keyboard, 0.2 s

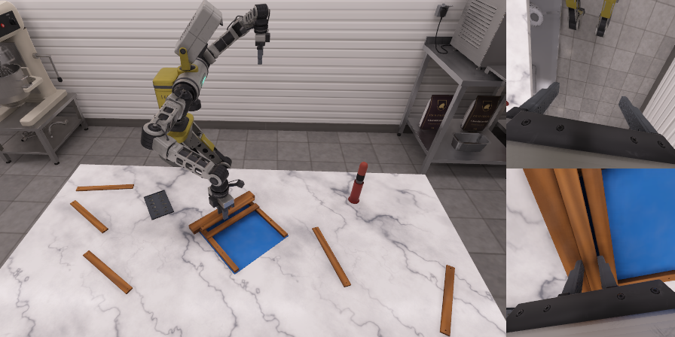R -134 936 809, 0 100 0, 62 0 -78, 26. L 30 569 1512, 0 100 0, 7 0 100, 110. Base. Camera 987, -1 65 76, 100 1 0

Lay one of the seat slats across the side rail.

R> f4 x4
